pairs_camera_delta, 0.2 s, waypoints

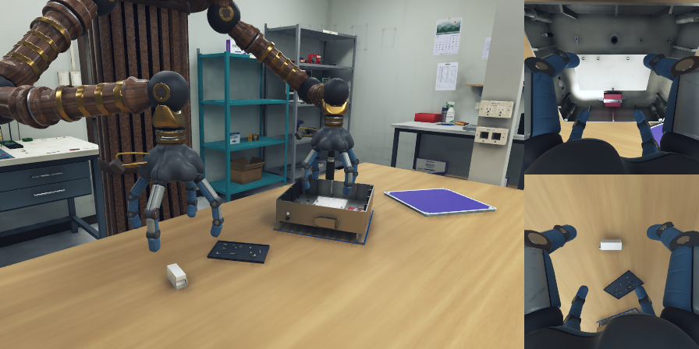R -189 110 773, -2 97 25, 20 -24 95, 163, tips 0 -91 179, 91 0 179, 0 91 178, -91 0 179. L 219 23 1150, -1 97 25, -41 -24 88, 151, tips 0 85 179, 85 0 179, 0 -86 179, -85 0 179. Base. Camera 1198, 1 -97 -25

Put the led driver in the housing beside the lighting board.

R: position x=+0 y=+0 z=+0 grip=-1 thumb thumb_x=+0 thumb_y=+0 thumb_z=+0 index index_x=+0 index_y=+0 index_z=+0 middle middle_x=+0 middle_y=+0 middle_z=+0 ring ring_x=+0 ring_y=+0 ring_z=+0 | L: position x=+0 y=+0 z=+0 rotation rx=+0.0 ry=+0.5 rz=+0.1 grip=+23 thumb thumb_x=+0 thumb_y=+15 thumb_z=+2 index index_x=+36 index_y=+0 index_z=-6 middle middle_x=+0 middle_y=-14 middle_z=+1 ring ring_x=-35 ring_y=+0 ring_z=-7 | base forward=+0 left=+0 turn_left=+0.0
